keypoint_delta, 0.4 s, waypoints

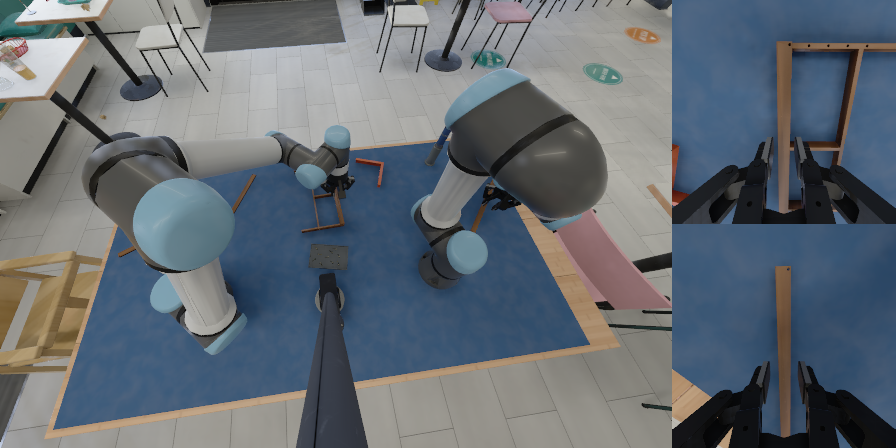R 620 771 458, -1 100 0, -83 -1 55, 32. L 5 752 502, 0 100 0, -98 0 -19, 24. Camera 843, 0 90 43, 100 0 0

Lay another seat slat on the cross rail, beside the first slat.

R499528499502501501501501500
